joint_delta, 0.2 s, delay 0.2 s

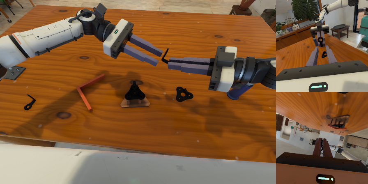R joints 91 72 -110 121 -9 17 -103, 452 -91 160, 35 90 -27, -94 33 -12, 9. L joints 74 31 -81 74 -28 66 -95, 472 -37 166, -31 -92 -26, -93 35 -14, 33. Torso joints 260. Base. Head 4 57. Camera 140 4 455, 54 4 -84, 6 -100 0

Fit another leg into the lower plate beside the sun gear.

R493490506499504493499491 L496489498507494482504500 B500500500
